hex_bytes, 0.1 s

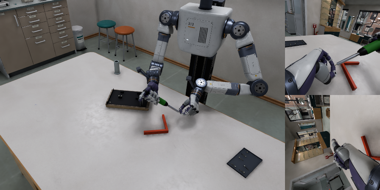R 61 625 848, 35 -41 -84, -52 67 -54, 0, tips 54 100 78, 23 34 62, 5 30 66, -11 33 71, -28 43 75. L 208 792 906, -74 59 -31, -23 20 95, 0, tips 19 -39 107, 19 -51 108, 7 -45 63, -10 -43 56, -22 -42 51. Base. Camera 856, 0 59 81, 100 0 0

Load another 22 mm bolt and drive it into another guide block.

800800800800800800FFF800800800800800800800800800800800800800800800800800800800800800FFF7FC81B8007FC7E0801800800800800800800800800800800800800
